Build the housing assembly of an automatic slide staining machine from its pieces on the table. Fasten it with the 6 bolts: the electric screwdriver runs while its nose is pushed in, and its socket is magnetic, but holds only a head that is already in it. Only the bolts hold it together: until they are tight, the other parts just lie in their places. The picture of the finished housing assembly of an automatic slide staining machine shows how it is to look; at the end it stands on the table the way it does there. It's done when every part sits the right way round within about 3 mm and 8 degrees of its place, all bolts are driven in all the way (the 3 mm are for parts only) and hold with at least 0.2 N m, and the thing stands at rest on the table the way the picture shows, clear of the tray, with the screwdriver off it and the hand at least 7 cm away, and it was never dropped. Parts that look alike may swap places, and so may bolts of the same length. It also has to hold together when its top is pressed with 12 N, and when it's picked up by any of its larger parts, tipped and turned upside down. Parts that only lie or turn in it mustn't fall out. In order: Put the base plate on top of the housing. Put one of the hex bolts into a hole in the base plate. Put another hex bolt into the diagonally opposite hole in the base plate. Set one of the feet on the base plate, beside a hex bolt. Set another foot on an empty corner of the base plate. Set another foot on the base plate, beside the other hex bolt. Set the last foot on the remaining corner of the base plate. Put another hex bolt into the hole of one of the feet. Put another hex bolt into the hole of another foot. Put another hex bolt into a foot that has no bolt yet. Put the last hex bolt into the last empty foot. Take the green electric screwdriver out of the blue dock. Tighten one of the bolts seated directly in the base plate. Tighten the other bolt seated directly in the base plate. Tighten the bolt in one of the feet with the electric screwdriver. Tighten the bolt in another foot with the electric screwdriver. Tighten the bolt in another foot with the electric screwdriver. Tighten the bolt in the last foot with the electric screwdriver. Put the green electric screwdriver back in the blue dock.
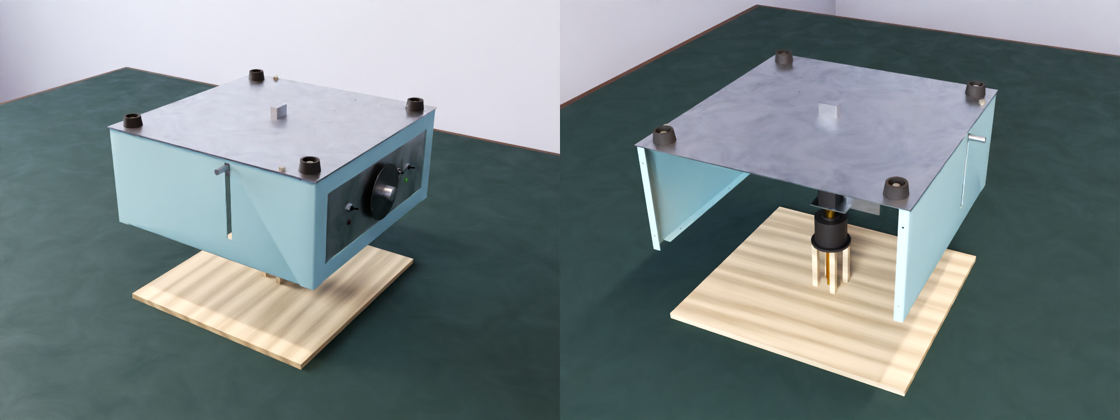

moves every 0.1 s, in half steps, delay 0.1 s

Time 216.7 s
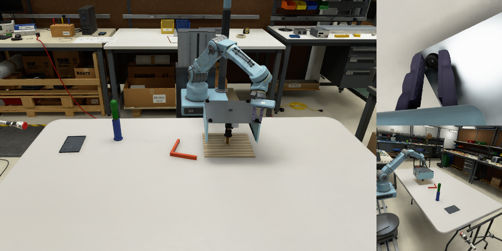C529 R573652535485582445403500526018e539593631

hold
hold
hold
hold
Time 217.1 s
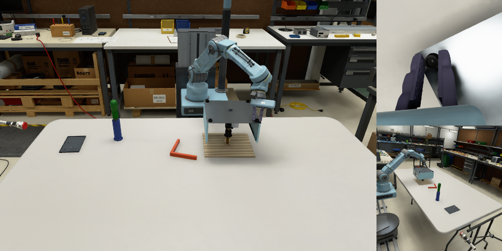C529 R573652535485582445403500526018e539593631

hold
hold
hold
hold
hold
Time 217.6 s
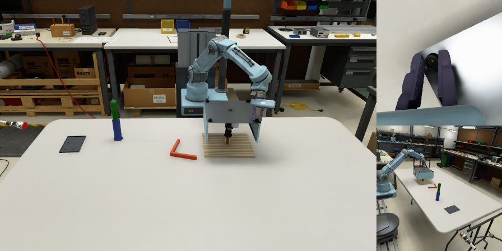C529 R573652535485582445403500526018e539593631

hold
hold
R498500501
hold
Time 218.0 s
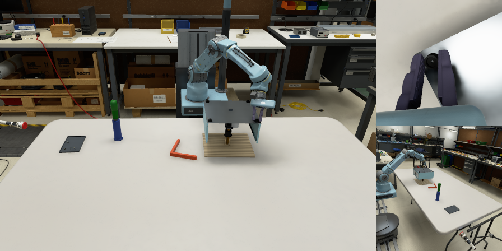C529 R572652535485582445403500526018e539593631

R499498503
R499498503500500500515
hold
R500502500502500499506
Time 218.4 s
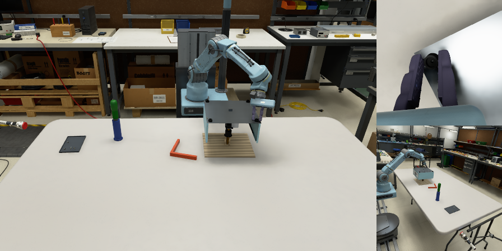C529 R572652535485582445403500526034e539593631

R500494500
R496482500500502500500
R487468505500510500500
R474464510502520499500
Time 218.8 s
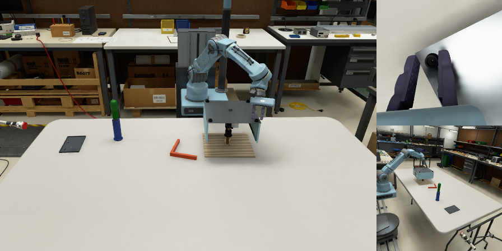C529 R571648535484583446404500529026e539592632

R458472514504534499500
R446488514506546498500
R439500515506552498500
R439502515506554498500
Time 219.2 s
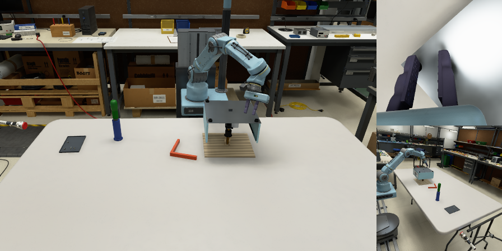C529 R559645539470585457418500558025e539591633

R440500516505554496500
R438502517505554496500
R434500519503556497500
R438498517503554497500
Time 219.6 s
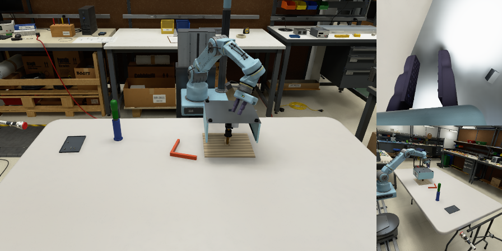C529 R546645542458587475449500586026e539593631

R439498519502554495500
R441500518502554495500
R441500518502554495500
R441502518502554493500
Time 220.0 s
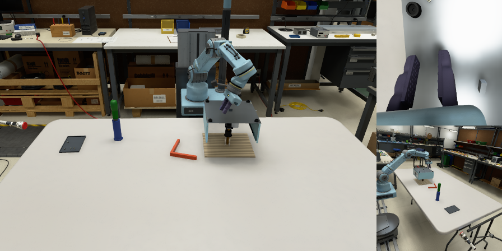C529 R533645546456589494488500599026e535595628

R440504516502554493500
R442504516500554496500
R444508515500554496500
R442512516498554494500
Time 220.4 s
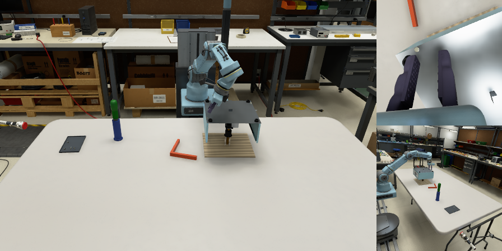C529 R519646550461591512530500595026e529598625

R444516515498552494500
R444516515498554494500
R445518512496554495500
R447520512497554497500
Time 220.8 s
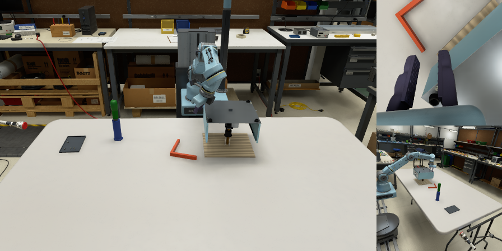C529 R507649553473593523566500575026e521600623

R447520514497554497500
R443520513496554495500
R443520513494554496500
R445520512495552498500
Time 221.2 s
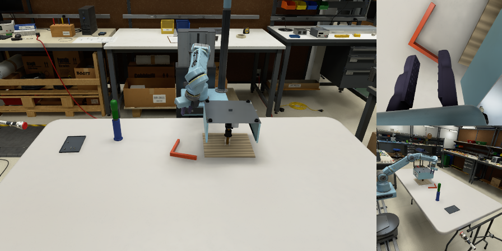C529 R495654556487595529591500542026e512601622

R447522512496552500500
R445520512496554500500
R447522512494554500500
R447522512494554500500
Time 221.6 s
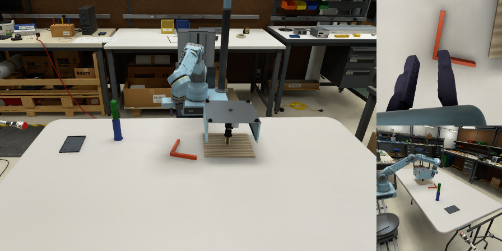C529 R483659559499596528600500502026e504600623

R448520509494554500500
R443522509494554500500
R442520511494552502500
R440520512494554502500
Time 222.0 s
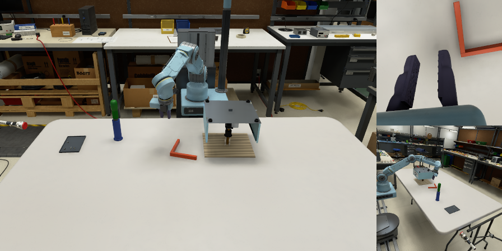C529 R471664561509597521592500462026e497600625

R442518511494556502500
R442518511495554504500
R444520511496552506500
R440520510496554506500
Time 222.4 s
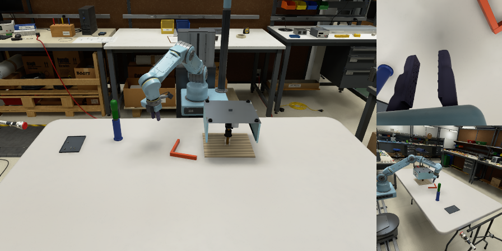C529 R458668564513598513569500428026e491600626

R443518509495552504500
R448518509497548503500
R458514507500540504500
R468512506500530504500
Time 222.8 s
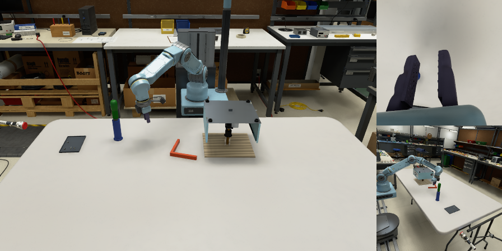C529 R447672566513599506539500408026e487602626

R482506503499518503500
hold
hold
hold
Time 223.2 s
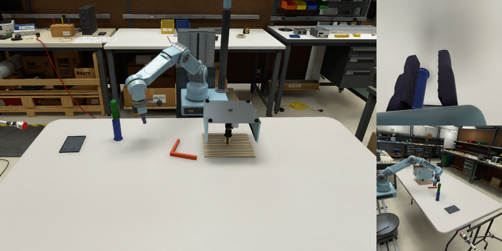C529 R444672566513599504531500405026e486602626

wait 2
R500494500
R500482500e497478503
R500468500e497462503
R500458500e498454501
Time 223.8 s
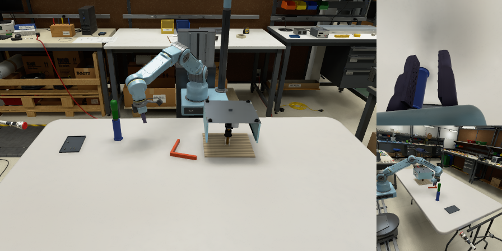C529 R444669566513599504531500405026e486598627

R500452500e500450500
R500444500e500442500
R500436500e500432500
R500432500e501426497
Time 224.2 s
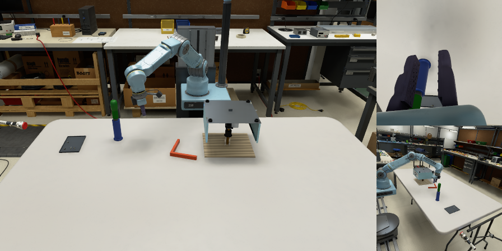C529 R444658566513599504531500405026e485587628

R500432500e502420493
R499434498e501416491
R499440498e499414487
R499444498e501414485
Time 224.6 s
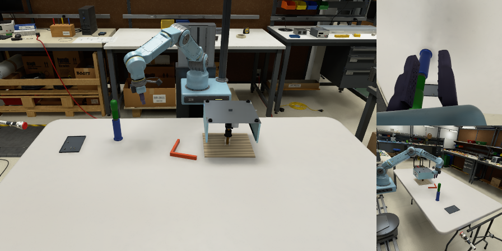C529 R444643566512599504531500405026e485575629

R499454498e502420482
R499464498e501428480
R497476499e499440481
R497488499e500454483
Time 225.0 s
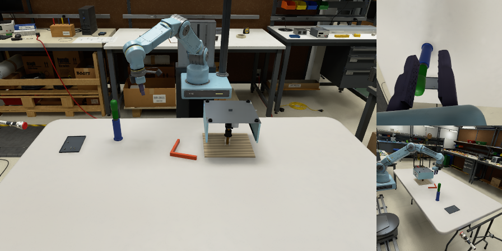C529 R445633566512599504531500405026e485565629

R499496498e501470485
hold
hold
hold
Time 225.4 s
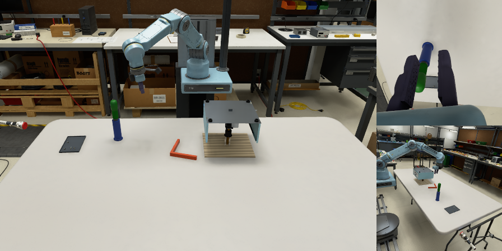C529 R444632566513599505531500405026e486562627

hold
hold
B500496500
B500489500
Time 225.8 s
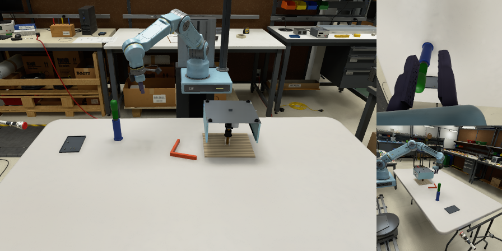C529 R444632566513599504531500405026e485562627

B500479500
B500469500
B500460500
B500454500
